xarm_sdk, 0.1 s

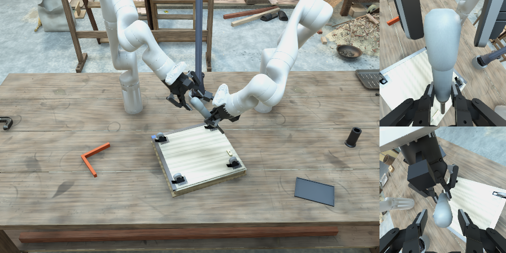R 398 -34 1084, 3 60 -80, 64 -62 -44, 59. L 404 33 1006, -47 -47 -75, -87 41 29, 29. Camera 1311 -56 1812, -73 1 -69, 1 100 0
right.set_servo_cartesian([398.4, -34.0, 1084.0, -151.1, -23.9, 33.3])
right.set_gripper_position(583)
left.set_servo_cartesian([404.4, 32.6, 1005.7, 159.1, -36.6, -102.3])
left.set_gripper_position(290)

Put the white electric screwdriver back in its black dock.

right.set_servo_cartesian([398.9, -62.7, 1109.7, -151.6, -22.7, 32.5])
left.set_servo_cartesian([404.7, 32.9, 1006.8, 159.1, -36.7, -102.2])
left.set_gripper_position(193)
